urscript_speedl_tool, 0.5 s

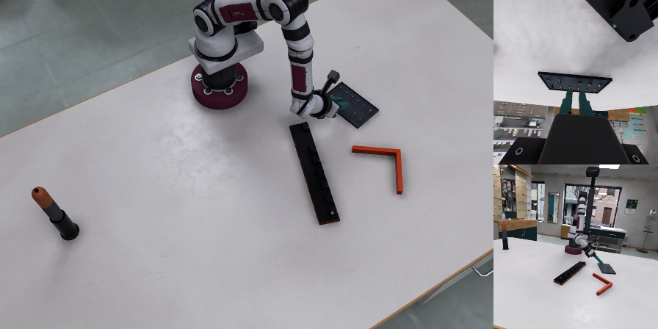R 262 1141 878, 55 66 52, -69 -1 73, 12. Camera 1184, -1 86 51, 100 1 0

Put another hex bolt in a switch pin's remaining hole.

speedl(in_tool([0.010, 0.011, 0.026, 0.03, -0.02, 0.00]), a=5)
rq_move(216)
